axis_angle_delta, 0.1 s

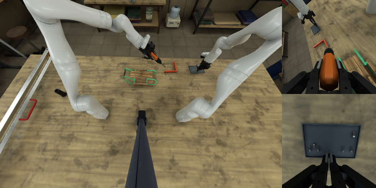R 521 -558 40, 4 1 -100, 10 -99 0, 2. L 477 -72 252, 2 -68 -73, -84 39 -38, 33. Camera -101 2 803, 41 1 -91, 3 -100 0

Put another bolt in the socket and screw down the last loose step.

right position: -0.5 3.8 1.1; rotation: 0.10 -0.52 0.85 12.4; gripper: 0.0
left position: 0.0 0.0 0.1; rotation: -0.99 -0.11 0.06 0.2; gripper: 2.3
